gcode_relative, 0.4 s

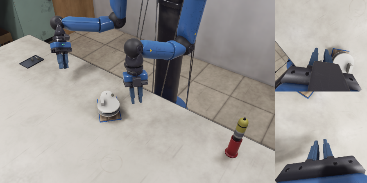R 459 -294 73, 40 47 -78, 91 -13 39, 17. L 462 180 102, 17 20 -96, 75 -66 0, 22. Base. Camera 1096 659 818, -61 -46 -65, -60 80 0

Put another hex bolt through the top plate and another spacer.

T1 G91 G1 X-2.9 Y-99.2 Z-9.4 A-13.9 B6.5 C-3.9 S17.4
